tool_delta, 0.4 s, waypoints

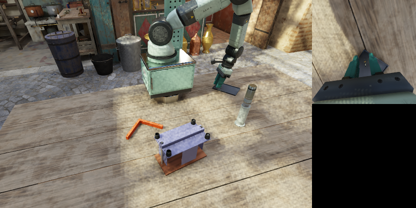R 373 585 970, -26 97 -3, -11 0 99, 31. Camera 618, -2 60 80, 100 3 0

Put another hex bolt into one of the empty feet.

R499499503501500497482
